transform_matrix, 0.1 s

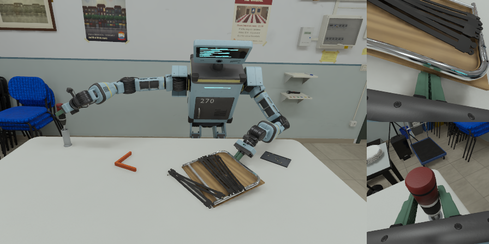R 321 -939 216, -25 -83 -50, -96 28 0, 37. L 535 50 21, 35 -65 -68, -87 -49 2, 2. Base. Camera 1504 -263 654, -92 3 -38, 3 100 2
right matrix: -0.141 -0.959 -0.247 0.321 -0.484 0.284 -0.828 -0.939 0.864 0.003 -0.504 0.216; gripper: 0.037
left matrix: 0.340 -0.873 0.350 0.535 -0.584 -0.488 -0.649 0.050 0.737 0.016 -0.676 0.021; gripper: 0.002
base: 0.000 0.000 0.000

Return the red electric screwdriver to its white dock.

right matrix: -0.139 -0.959 -0.246 0.320 -0.484 0.283 -0.828 -0.939 0.864 0.004 -0.503 0.211; gripper: 0.000
left matrix: 0.340 -0.873 0.350 0.536 -0.583 -0.488 -0.650 0.050 0.738 0.017 -0.675 0.022; gripper: 0.000
base: 0.000 0.000 0.001
